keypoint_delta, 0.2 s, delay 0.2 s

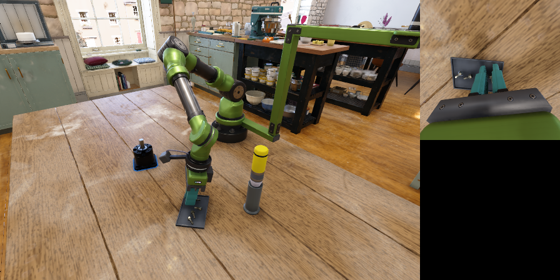R -54 476 441, -19 98 -3, -14 0 99, 15. Camera 494, 1 52 85, 100 -1 0

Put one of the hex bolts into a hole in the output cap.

R500498500498500515502500485
